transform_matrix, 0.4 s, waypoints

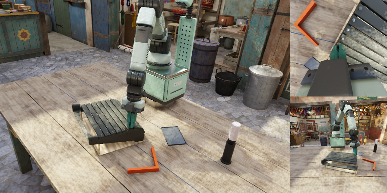R 429 204 115, 18 8 -98, 41 -91 0, 6. Camera 998 838 713, -63 -62 -47, -71 70 5
matrix: 0.893 0.411 0.184 0.429 0.403 -0.912 0.081 0.204 0.201 0.002 -0.980 0.115; gripper: 0.006

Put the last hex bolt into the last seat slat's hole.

matrix: 0.975 0.113 0.193 0.428 0.111 -0.994 0.021 0.207 0.194 0.001 -0.981 0.114; gripper: 0.003
